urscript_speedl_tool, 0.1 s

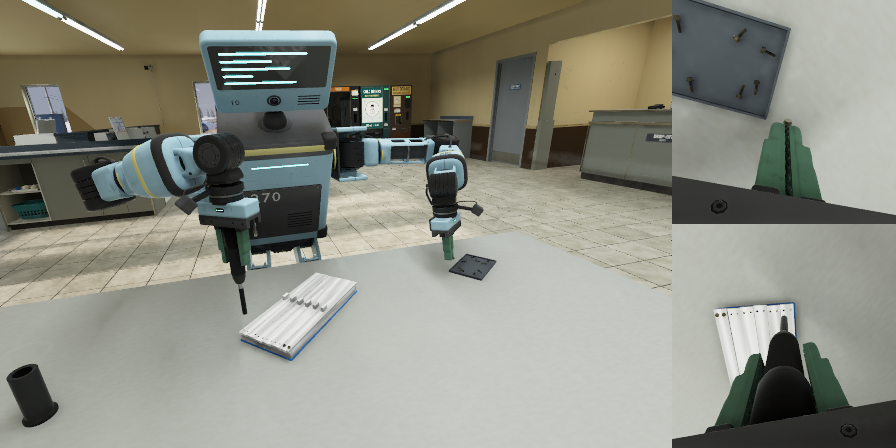R -214 270 606, 0 100 0, -93 0 36, 34. L 313 411 878, 12 99 -8, -60 0 -80, 2. Base. Camera 474, -1 32 95, 100 4 0

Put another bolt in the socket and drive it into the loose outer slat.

speedl(in_tool([0.000, 0.000, 0.000, 0.00, 0.00, 0.00]), a=5) # right
rq_move(254) # right
speedl(in_tool([-0.012, 0.057, -0.007, -0.10, 0.12, 0.66]), a=5) # left
rq_move(255) # left
set_base([0.000, 0.000, 0.00])
